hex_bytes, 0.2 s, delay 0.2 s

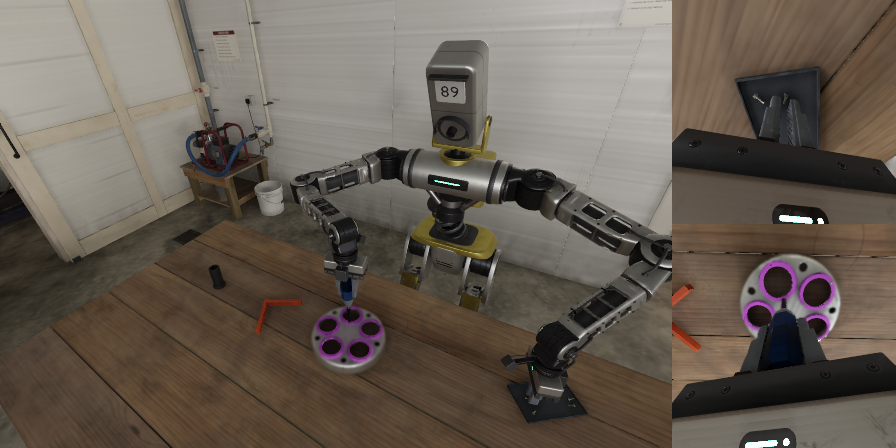R -13 680 704, 0 100 0, 94 0 -33, 34. L 430 832 464, 0 100 0, 27 0 96, 10. Base. Camera 854, -4 54 84, 100 7 0

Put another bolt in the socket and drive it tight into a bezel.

800800800800800800C9D800801819800800800E82800800800
